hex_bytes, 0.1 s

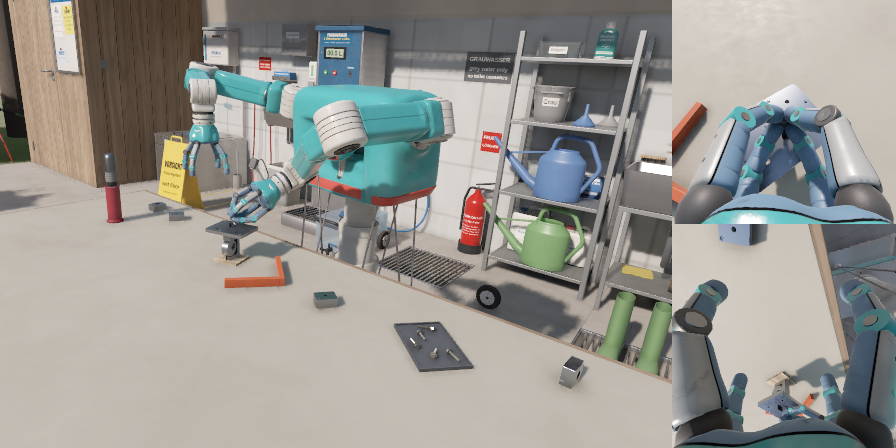R -360 293 1348, 1 100 0, 96 -1 -29, 120, tips 0 -67 123, 67 0 124, 0 67 123, -67 0 123. L -232 356 1118, -74 48 -48, -67 -62 41, 6, tips 0 10 122, 9 0 122, 0 -10 122, -10 0 122. Base. Camera 470, 2 31 95, 100 -6 0

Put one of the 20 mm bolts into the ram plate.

8008008008008008000C7800800800800800800800800800800800800800800800800800800FFF800800800800800800800800800800800800800800800
